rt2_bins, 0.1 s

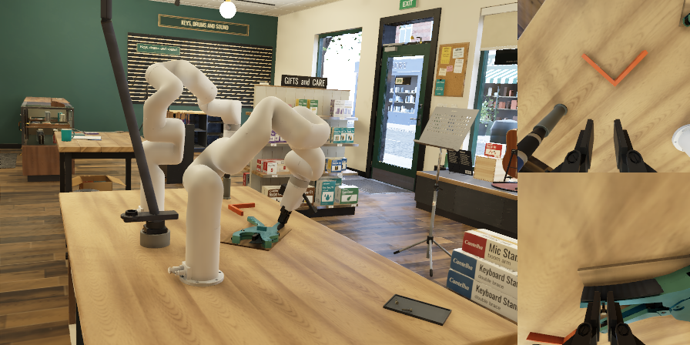R 505 27 816, -19 28 -94, -81 -59 -1, 8. L 431 431 963, 0 0 -100, -69 -72 0, 26. Camera -349 -1552 1293, 42 89 -17, 91 -41 6

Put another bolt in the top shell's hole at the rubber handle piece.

0 128 128 128 128 128 128 237 128 128 128 128 128 128 180
